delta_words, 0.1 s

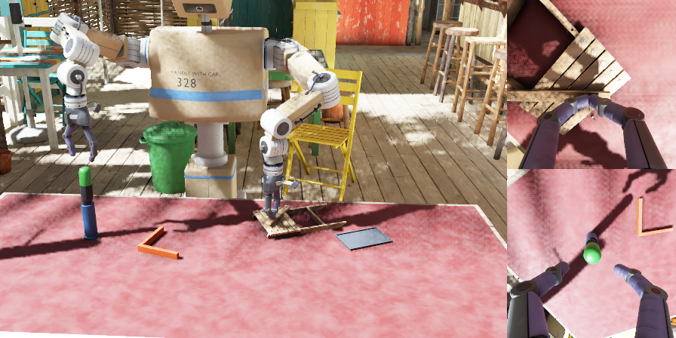R -501 557 1494, 0 100 0, 84 0 -55, 64, tips 0 -41 146, 0 40 146. L 62 776 1535, -1 100 -1, -41 -1 -91, 0, tips 0 2 142, 0 -8 144. Base. Camera 828, 0 37 93, 100 0 0

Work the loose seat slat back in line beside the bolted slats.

R right 0 open 1t500500500i500501500 L right 1 down 14 away 3 ccw 1t500496499i500514496 B500500500
